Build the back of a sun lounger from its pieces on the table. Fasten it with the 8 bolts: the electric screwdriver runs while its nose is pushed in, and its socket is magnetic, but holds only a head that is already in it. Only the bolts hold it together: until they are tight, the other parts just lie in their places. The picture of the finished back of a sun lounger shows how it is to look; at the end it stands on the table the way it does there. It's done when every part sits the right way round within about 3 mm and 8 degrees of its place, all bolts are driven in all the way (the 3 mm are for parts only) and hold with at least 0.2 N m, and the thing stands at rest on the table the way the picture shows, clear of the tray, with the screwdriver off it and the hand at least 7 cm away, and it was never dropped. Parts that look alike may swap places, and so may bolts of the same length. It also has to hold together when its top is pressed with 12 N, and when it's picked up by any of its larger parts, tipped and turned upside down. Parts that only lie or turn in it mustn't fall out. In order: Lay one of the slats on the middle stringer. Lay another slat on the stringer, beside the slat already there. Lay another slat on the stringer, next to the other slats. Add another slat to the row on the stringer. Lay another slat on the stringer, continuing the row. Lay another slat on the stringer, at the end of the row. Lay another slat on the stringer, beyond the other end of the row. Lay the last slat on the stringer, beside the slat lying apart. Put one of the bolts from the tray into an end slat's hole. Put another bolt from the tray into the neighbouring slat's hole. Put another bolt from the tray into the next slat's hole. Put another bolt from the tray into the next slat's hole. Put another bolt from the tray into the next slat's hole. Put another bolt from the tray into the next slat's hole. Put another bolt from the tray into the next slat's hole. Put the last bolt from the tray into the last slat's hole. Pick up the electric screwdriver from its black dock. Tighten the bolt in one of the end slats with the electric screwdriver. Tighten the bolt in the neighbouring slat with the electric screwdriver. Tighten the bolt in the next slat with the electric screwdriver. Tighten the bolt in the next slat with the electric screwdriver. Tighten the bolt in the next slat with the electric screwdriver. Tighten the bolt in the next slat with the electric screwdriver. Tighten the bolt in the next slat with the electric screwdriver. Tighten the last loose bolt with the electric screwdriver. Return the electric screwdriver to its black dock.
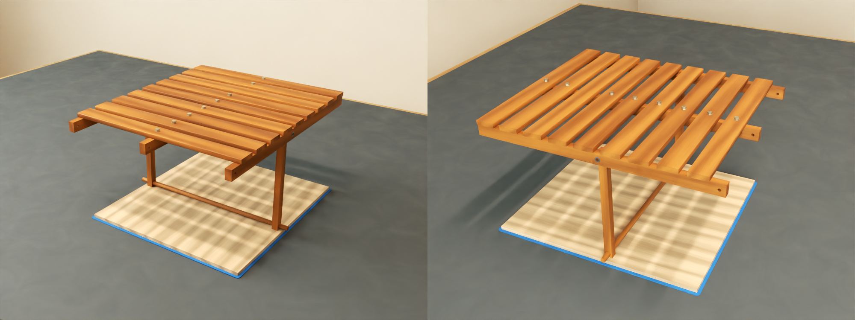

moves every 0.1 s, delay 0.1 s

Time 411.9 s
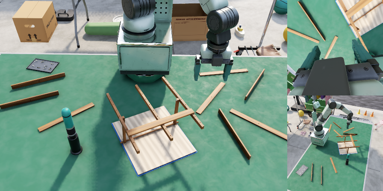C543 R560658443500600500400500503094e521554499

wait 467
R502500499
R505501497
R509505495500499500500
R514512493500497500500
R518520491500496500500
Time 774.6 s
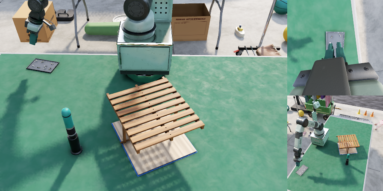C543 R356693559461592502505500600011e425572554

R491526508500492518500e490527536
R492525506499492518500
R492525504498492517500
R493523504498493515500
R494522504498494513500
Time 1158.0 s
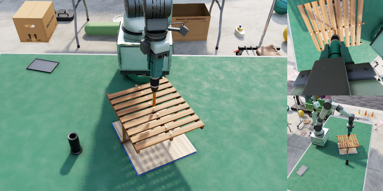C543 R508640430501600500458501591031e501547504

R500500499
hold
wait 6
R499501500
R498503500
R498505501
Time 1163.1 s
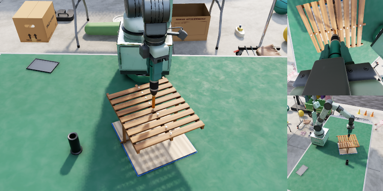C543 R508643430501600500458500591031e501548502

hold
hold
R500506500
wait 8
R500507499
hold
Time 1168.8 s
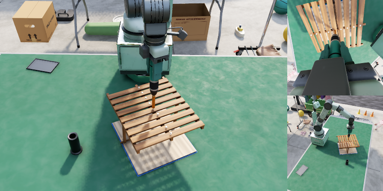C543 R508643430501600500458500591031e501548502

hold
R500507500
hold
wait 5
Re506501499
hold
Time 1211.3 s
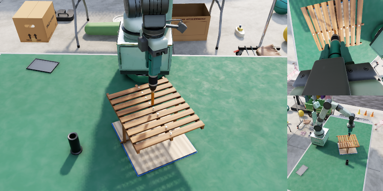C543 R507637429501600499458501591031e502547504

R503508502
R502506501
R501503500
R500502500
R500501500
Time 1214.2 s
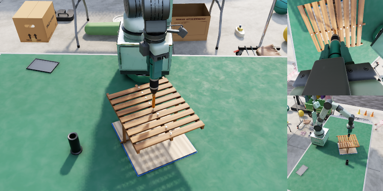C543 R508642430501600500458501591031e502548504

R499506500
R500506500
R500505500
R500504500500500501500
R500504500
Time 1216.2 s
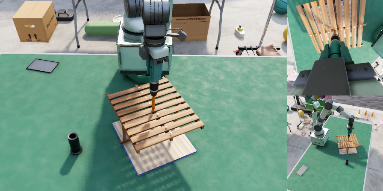C543 R508644430501600500458500591031e503548502

hold
R499506500
hold
hold
R500507501
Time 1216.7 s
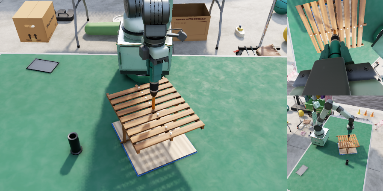C543 R508644430501600500458500591031e503548502

hold
hold
R499506500
hold
hold
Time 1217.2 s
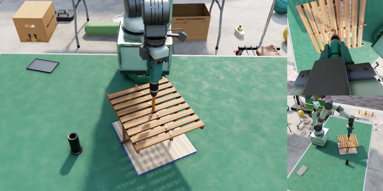C543 R508645430501600500458500591031e503549502

R500506501
hold
hold
R499506500
hold
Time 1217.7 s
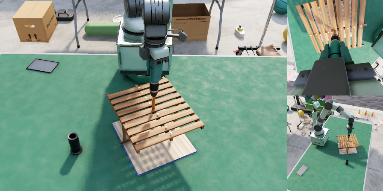C543 R508645430500600500458500591031e503549502

R499507500
hold
hold
R500506501
hold
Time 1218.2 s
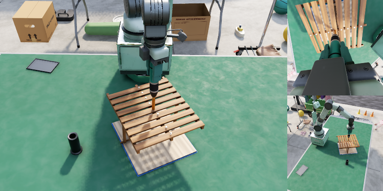C543 R508645430501600500458500591031e503549502

hold
hold
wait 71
R500504500
R501500500
R501495501
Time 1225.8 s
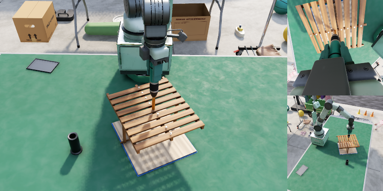C543 R508645430500600500458500591031e503549502

R501490499
R502487496
R504486491
R506490486
R507495485
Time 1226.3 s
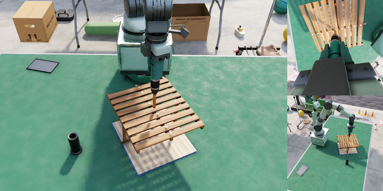C543 R509640428500600500458500591031e503548502

R506498486
R504500490
R502501495
R500502498
hold
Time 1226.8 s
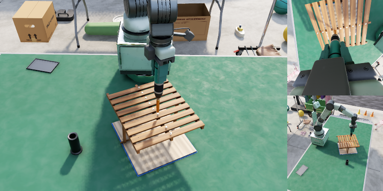C543 R511640422500600500458500591031e505551498

hold
hold
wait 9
R501500500
hold
hold
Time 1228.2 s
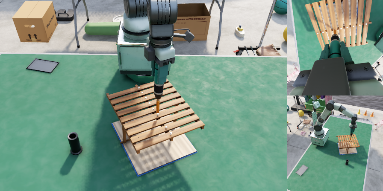C543 R511640422500600500458500591031e505551497

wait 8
R500501500
R500504500
R500506500
R500507500
R500507500
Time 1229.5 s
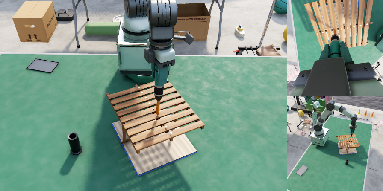C543 R511642422500600500458500591031e505551497

R500507500
R500505500
R500505500
R500505500
R500505500
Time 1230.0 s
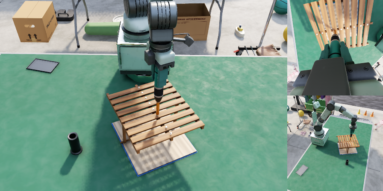C543 R511644422500600500458500591031e505552496

R500506500
hold
hold
R500506500
hold
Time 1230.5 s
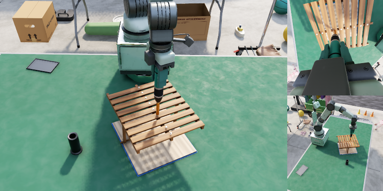C543 R511644422500600500458500591031e505552496

R500507500
hold
hold
hold
hold
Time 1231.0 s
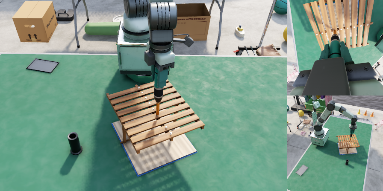C543 R511644422500600500458500591031e505552496

hold
hold
hold
hold
R501506500
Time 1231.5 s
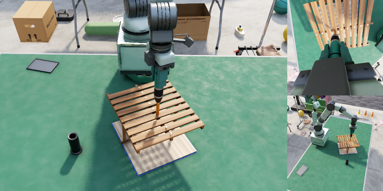C543 R511644422500600500458500591031e505552496

hold
R500507500
hold
hold
hold
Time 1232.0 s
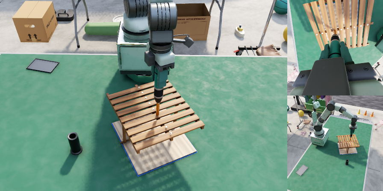C543 R511644422500600500458500591031e505552496

hold
hold
hold
hold
hold
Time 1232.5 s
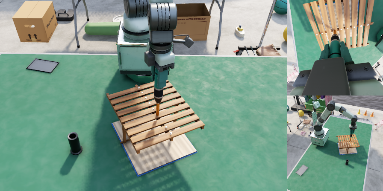C543 R511645422500600500458500591031e505552495

hold
R500506500
hold
R500507500
hold
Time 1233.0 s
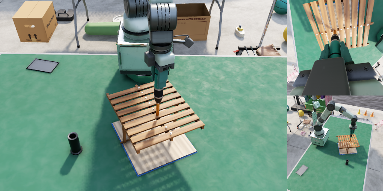C543 R511645422500600500458500591031e505552495

hold
R501506500
hold
hold
R500506500
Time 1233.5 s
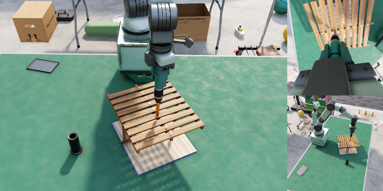C543 R511645422500600500458499591031e505552495

hold
hold
hold
hold
hold
hold
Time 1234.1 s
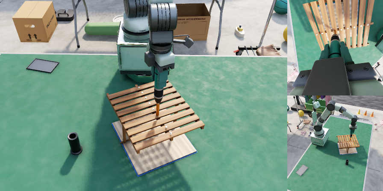C543 R511645422500600500458500591031e505552495

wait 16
R500504500
R500501500
R500496499
R500491498
R501489495
R503486491
